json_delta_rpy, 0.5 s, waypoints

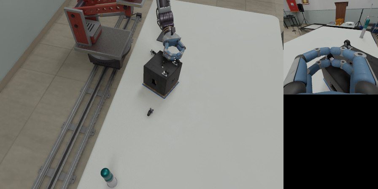R 748 -711 202, 43 -86 -26, -89 -45 0, 0, tips 18 -8 130, 18 6 130, -18 9 131, -18 -9 131. Base. Camera 778 -1470 1001, -15 52 -84, 96 27 0

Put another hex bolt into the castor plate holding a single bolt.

{"arm": {"position": {"x": -1.0, "y": -1.3, "z": -3.5}, "thumb": {"thumb_x": 0.0, "thumb_y": 0.9, "thumb_z": -1.0}, "index": {"index_x": 0.0, "index_y": -1.3, "index_z": -0.4}, "middle": {"middle_x": 0.0, "middle_y": -3.0, "middle_z": -1.4}, "ring": {"ring_x": 0.0, "ring_y": 3.0, "ring_z": -1.4}}}
